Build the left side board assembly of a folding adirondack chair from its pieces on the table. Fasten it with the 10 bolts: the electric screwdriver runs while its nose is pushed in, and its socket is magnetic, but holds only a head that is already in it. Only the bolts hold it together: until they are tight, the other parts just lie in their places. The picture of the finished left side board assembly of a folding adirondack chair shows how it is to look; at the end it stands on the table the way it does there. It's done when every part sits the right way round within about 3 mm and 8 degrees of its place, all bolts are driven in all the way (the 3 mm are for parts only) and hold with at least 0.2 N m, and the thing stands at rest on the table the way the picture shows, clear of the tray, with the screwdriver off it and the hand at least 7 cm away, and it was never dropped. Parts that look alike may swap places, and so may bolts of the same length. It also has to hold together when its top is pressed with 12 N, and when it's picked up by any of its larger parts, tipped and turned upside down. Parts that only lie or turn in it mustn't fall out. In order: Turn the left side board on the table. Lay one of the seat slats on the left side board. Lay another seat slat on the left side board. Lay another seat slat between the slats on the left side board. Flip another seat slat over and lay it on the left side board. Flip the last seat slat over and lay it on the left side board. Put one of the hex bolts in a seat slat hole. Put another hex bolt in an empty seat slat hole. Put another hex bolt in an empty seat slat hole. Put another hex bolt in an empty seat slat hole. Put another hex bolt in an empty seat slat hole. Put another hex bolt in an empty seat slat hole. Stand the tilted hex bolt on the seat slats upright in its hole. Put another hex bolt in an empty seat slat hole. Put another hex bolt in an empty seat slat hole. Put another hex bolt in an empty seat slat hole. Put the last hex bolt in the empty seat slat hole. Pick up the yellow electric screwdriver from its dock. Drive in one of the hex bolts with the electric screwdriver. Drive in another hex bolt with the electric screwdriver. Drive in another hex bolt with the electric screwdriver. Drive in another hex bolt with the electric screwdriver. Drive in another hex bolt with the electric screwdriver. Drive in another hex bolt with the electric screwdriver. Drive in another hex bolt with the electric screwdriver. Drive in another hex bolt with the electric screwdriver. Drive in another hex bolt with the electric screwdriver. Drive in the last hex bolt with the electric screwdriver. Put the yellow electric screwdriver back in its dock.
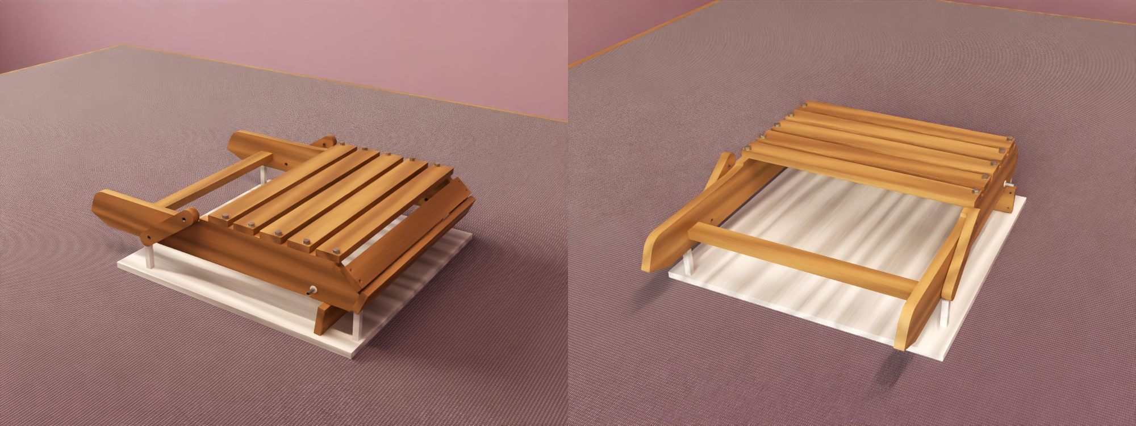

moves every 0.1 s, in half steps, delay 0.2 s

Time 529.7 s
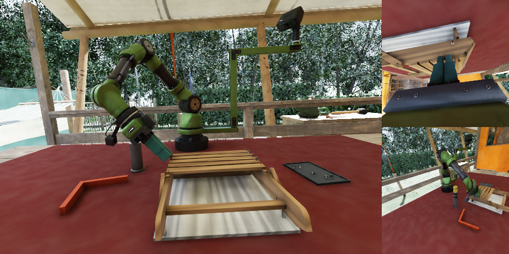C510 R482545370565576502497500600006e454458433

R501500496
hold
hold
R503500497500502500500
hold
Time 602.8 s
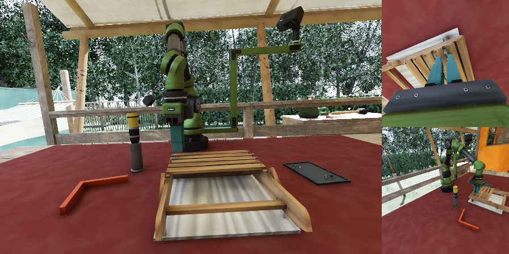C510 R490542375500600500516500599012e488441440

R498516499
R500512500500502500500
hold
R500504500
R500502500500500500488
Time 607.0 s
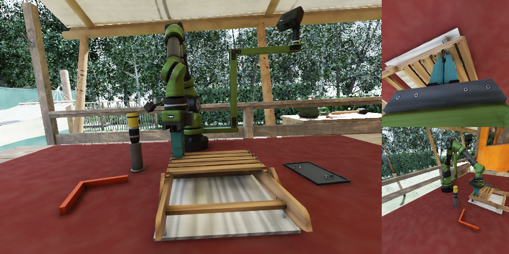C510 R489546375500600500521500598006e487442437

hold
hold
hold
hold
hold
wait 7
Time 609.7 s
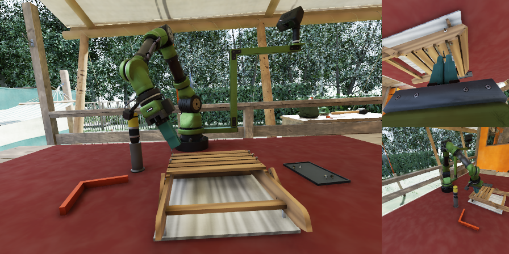C510 R488537372549587498507498600006e472446438

R495510496499492472500
R496512499501496485500
R500510500
hold
R500502500
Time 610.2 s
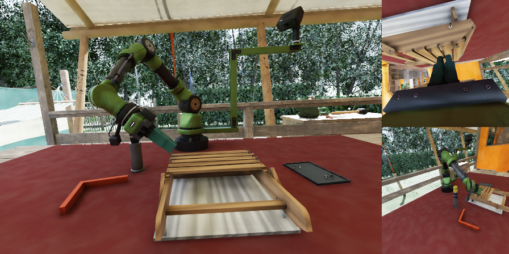C510 R487539371577564503497500600006e455458432

hold
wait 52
R500502500
R502504501
R502504501
R500506500
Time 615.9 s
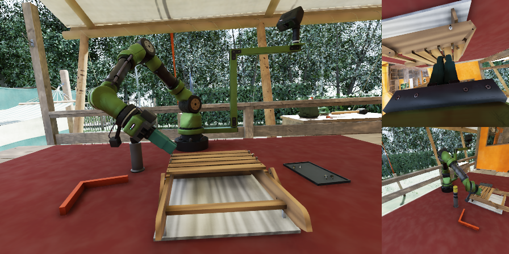C510 R487540371577564503497499600006e455458432

R500506500
R500508500
hold
hold
hold
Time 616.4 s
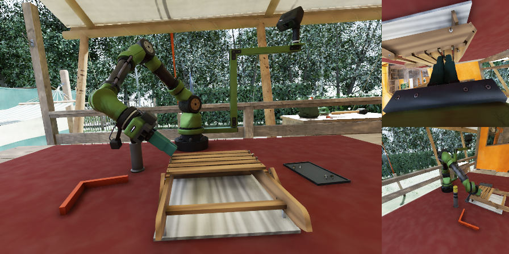C510 R487541371577564503497499600006e455459431

hold
hold
hold
hold
hold
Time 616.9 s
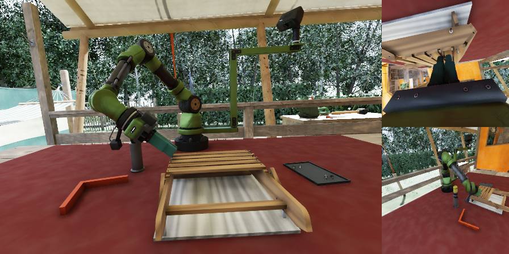C510 R487541371577564503497499600006e455459431

hold
hold
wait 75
R500504500
R500506500500500500514
R500504500500500500506
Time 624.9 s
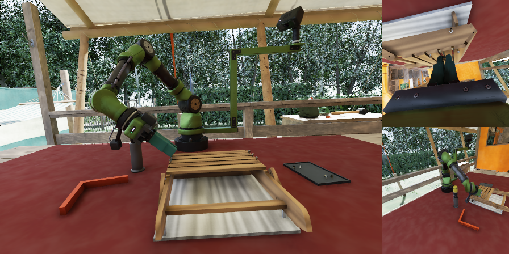C510 R487542371577564503497499600006e455459431

hold
hold
hold
hold
hold
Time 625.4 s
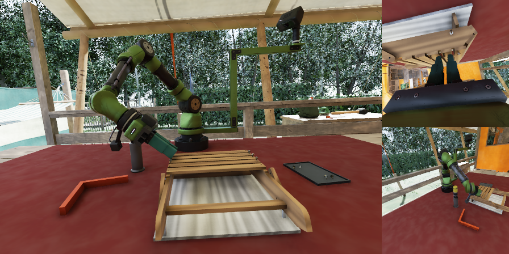C510 R487542371577564503497500600012e454460431

R502494501
R504486501499498502500
R517482506500496506500
R535484509499490515500
R556488514496484524500
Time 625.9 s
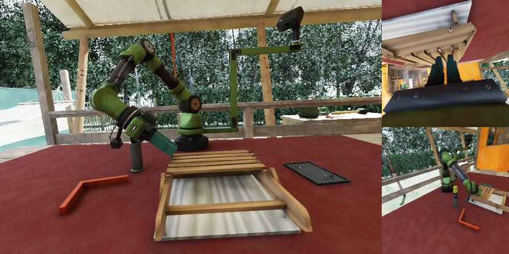C510 R487541371576565503496500600012e455459432

R574492520495480530500
R583498523493476534500
R589504525492474537500
R589506525492474537500
R586506526490476537500
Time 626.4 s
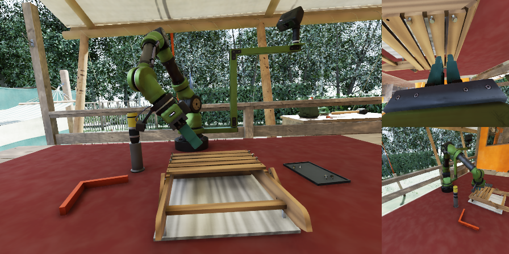C510 R506538376555582512478500598012e470449433

R585506523487476534500
R583506523486476531500
R581504522486476531500
R581504522484478530500
R581506522482478530500
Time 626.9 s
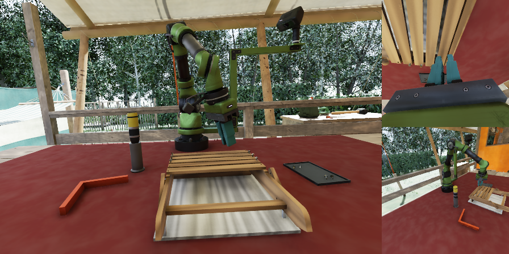C510 R529540382522597511456500590012e489442436

R581510522481478527500
R581514522481478527500
R581518522479476527500
R581524522477476524500
R584528521476478524500
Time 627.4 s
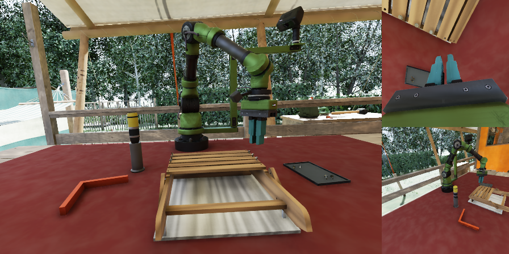C510 R551543388493600495438500578012e505443435

R582530520476478524500
R580530520474476523500
R579530521472476520500
R579528523473478519500
R569524520475480517500
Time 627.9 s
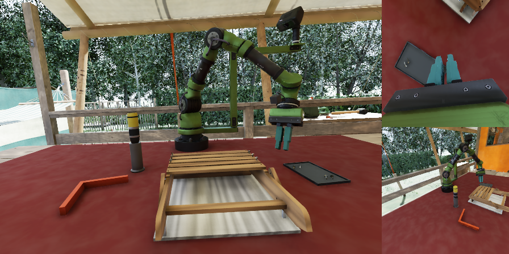C510 R574551393475592469422500563012e527450432

R558522515479484514500
R541516511487488508500
R525508508492492504500e520518502
R512502502
hold
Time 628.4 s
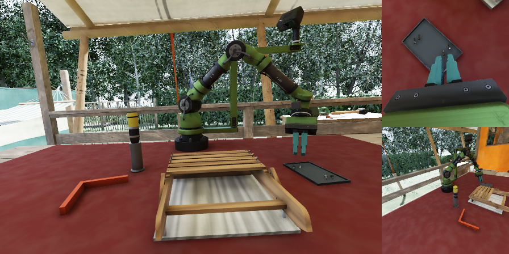C510 R589556398470580449414500550012e546461437

R500500500500500500500
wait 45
R497502497497500501500
R494504492495498503500
R490510484492498504500e502510486
R487514477489498507500
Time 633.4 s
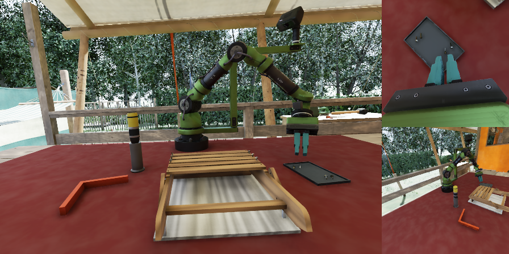C510 R590556397470579447413500550012e547462436

R486516472487498506500
R489516475487498506500e509518490
R491516482492500506500
R495514488495500503500e501514484
R497510495
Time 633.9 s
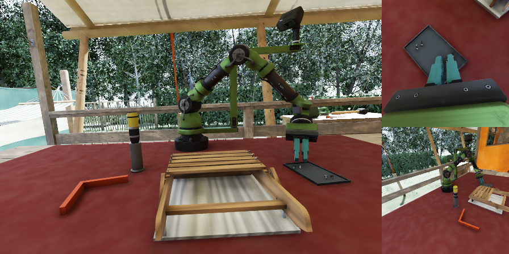C510 R587560392467572439412500548012e549466434

R499506497
R500504500
R500502500
hold
R500500500500500500488
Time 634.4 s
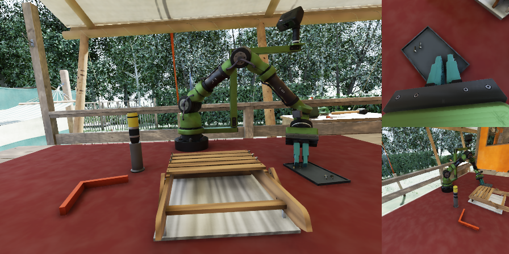C510 R586562390466570438412500548012e549468431

hold
hold
hold
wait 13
R500496500
R498490499
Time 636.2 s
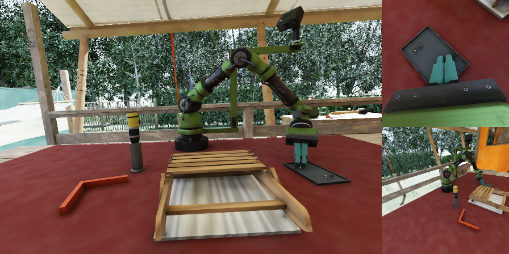C510 R586562390466570438412500548006e549468432

R490482497503504497500
R478474491508508494500
R461468485515512492500
R444464480520516490500
R432462476522520484500
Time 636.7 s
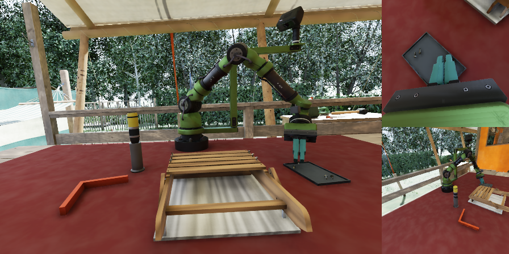C510 R583558389466574442414500551006e546465431

R425462473523522482500
R423462473525522483500
R423462473525522481500
R421464472524524478500
R421464470522524478500
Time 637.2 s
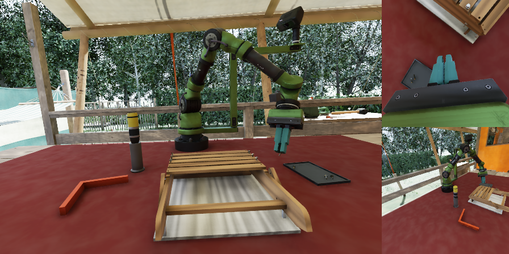C510 R563548382470589466425500567006e525452427

R421470470520524477500e425482505
R421476472520522477500
R421484472518522476500
R421490472516522476500
R421496472517524474500
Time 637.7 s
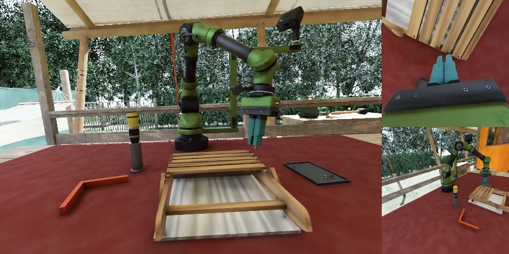C510 R544540376484598488440500580006e503446429

R421500472517524474500
R420502474515522473500
R421502477513522473500
R421502477511524472500
R421502472509524471500
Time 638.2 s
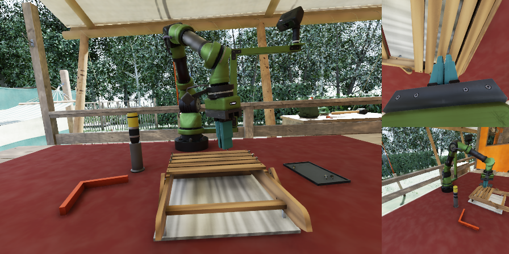C510 R520539368511599505461500592006e487446429

R421502472509522471500
R420504474508522469500
R419504476506524468500
R419506476504524470500
R431510480504520474500
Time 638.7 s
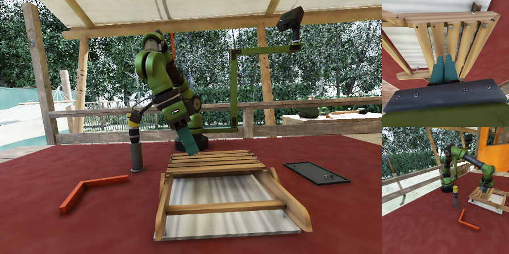C510 R498540361540591508482500598006e470453427

R446514485502514480500
R466516489500510487500
R483514494
R494508498500502500500
hold
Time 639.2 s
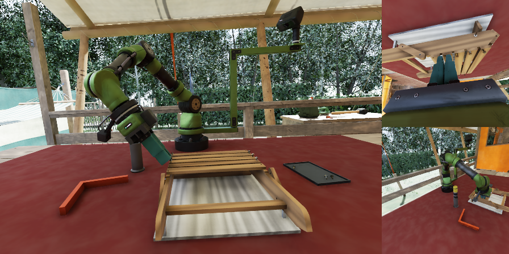C510 R484543356558581502497500600006e456463426

R500502500
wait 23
R503502499
R503504499
R502506501
R500508500501500498500
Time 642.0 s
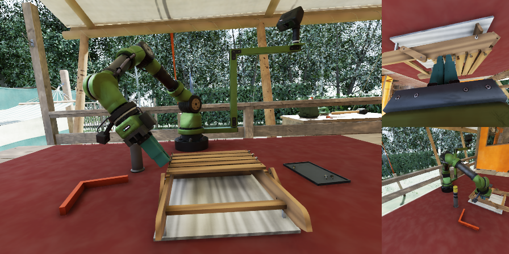C510 R483544356558582502497500600006e455464425

R500508500
R498508499
hold
hold
hold
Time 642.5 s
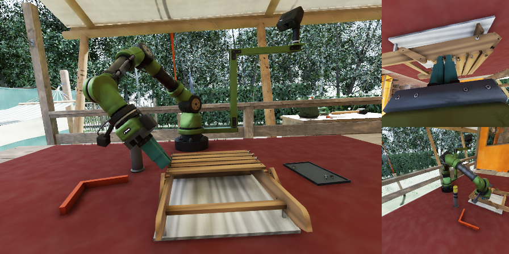C510 R484545356559581502497499600006e455465425

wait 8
R500508500
hold
hold
hold
hold
hold
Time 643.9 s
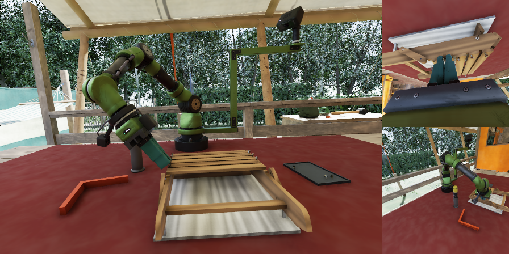C510 R484545356559580502497499600006e455465425

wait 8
R500506500
R498504499
R498502499
R496502501
hold
R496502501
hold
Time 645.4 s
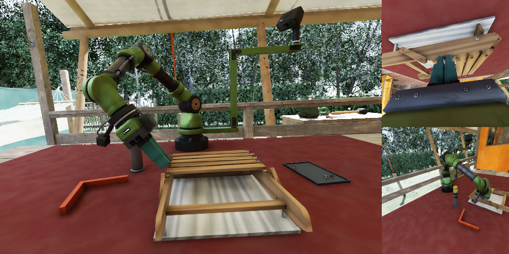C510 R483545356559581502497500600006e455465425

hold
R500502500
R500504500
hold
R500502500
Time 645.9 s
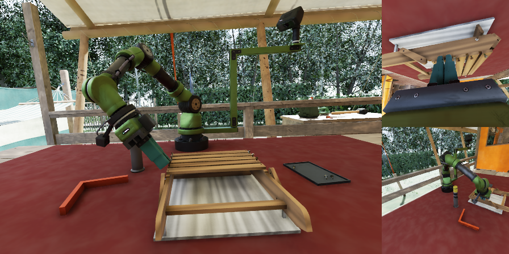C510 R483545356559581502497499600006e455465425

hold
hold
hold
hold
hold
hold
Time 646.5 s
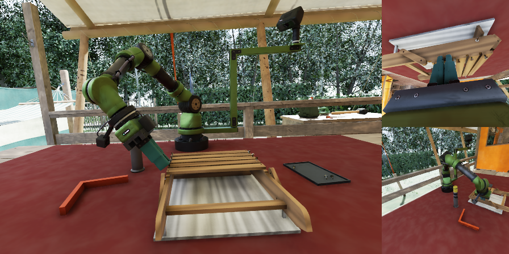C510 R483545356559581502497499600006e454465425

hold
hold
hold
hold
hold
hold
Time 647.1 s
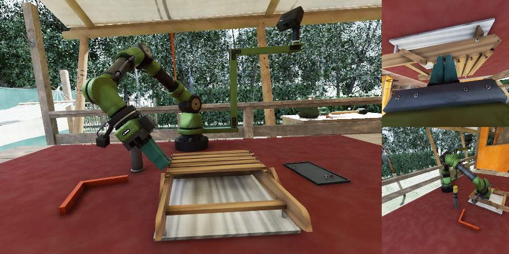C510 R483545356559581502497500600006e454465425

hold
hold
hold
hold
hold
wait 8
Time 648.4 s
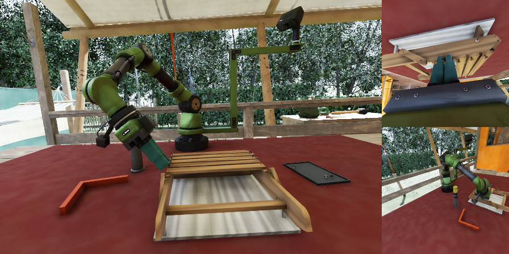C510 R483545356559581502497500600006e454465425

hold
hold
hold
hold
hold
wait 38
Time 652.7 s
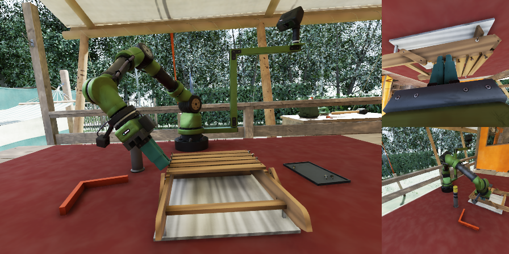C510 R483545356559581502497500600006e454465425

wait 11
R500502500
R500504500500500500514
R500504500500500500506
hold
hold
R500498500
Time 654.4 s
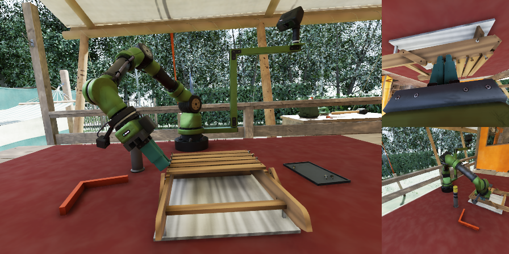C510 R483546356559581502497499600006e454465425

R500492500
R504484499499498502500
R516478503500496506500
R534476507499492510500
R557482512499486516500
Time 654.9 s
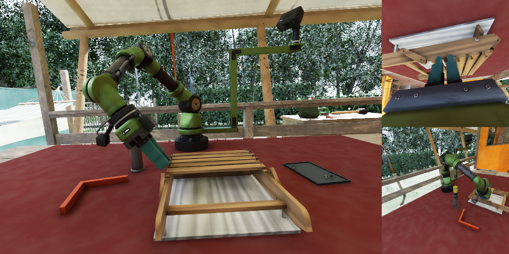C510 R483544356558581502496500600012e455464425

R577488516498482520500
R587494516496478524500
R593500518496476526500
R597502519493476527500
R595502518491476527500
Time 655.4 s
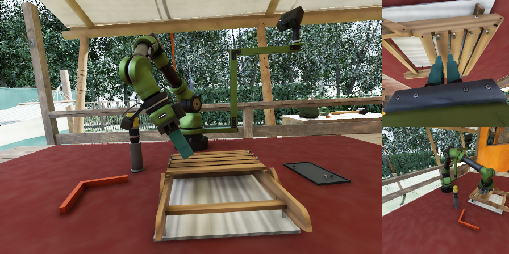C510 R500540359543590508483500598012e467456425

R596502516491476527500
R595502518490476524500
R595502518488476523500
R595502518488476525500
R597504519486476525500
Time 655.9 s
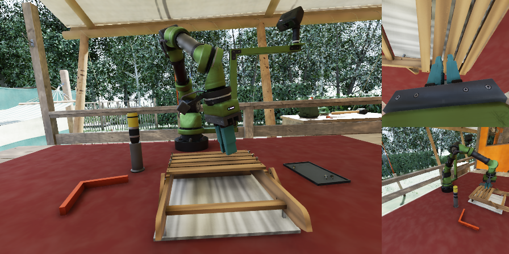C510 R526541364517598508461500592012e486450423

R597508519486476523500
R596514516485478520500
R596520516482478522500
R595524518482476522500e577526489
R596526521481476519500
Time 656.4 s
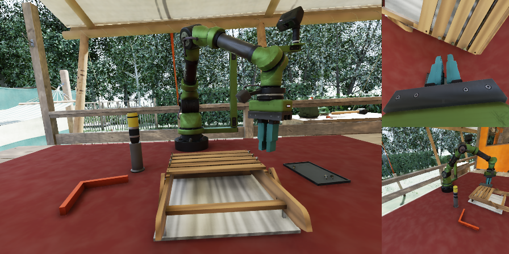C510 R552543369494600496441500581012e506452421

R597528519479476519500
R597530519479476519500
R595530518480476517500
R593528518478476516500
R584526515479478514500
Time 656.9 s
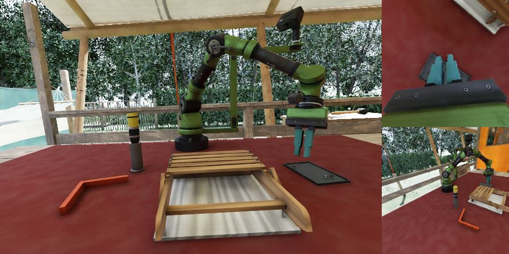C510 R578550374478594475424500566012e529461420

R572522513482482511500
R549516510487488506500
R527510507492492504500
R512504502
hold
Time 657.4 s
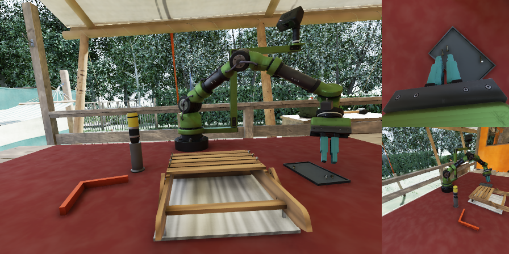C510 R599556377473585456414500551012e549472426

hold
hold
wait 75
R496504494497498501500
R491510489492496504500
R487516481487494506500
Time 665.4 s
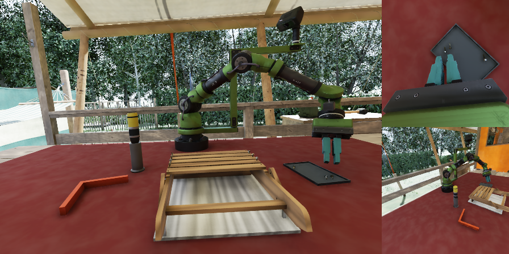C510 R601557378473585454413500550012e550473427

R488520477485494508500
R490516480487494506500
R492512487490496505500
R496510492
R497510495
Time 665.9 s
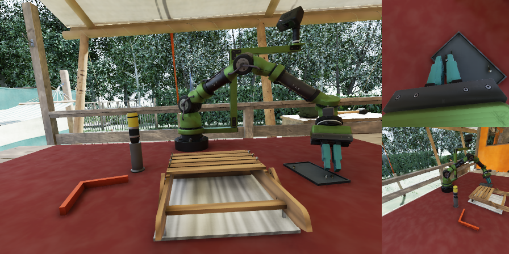C510 R598560373472578444411500546012e552475427

R497506495
R497502495
R497500495
R497502495
R497502495
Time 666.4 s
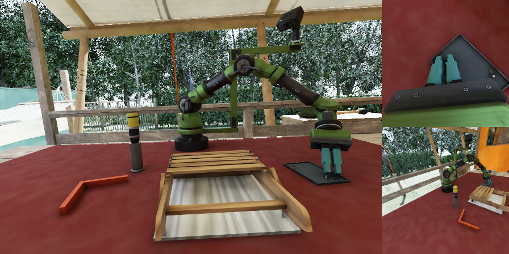C510 R597562371471576442411500545012e552476427

R497500495
hold
hold
R500500500500500500488
hold
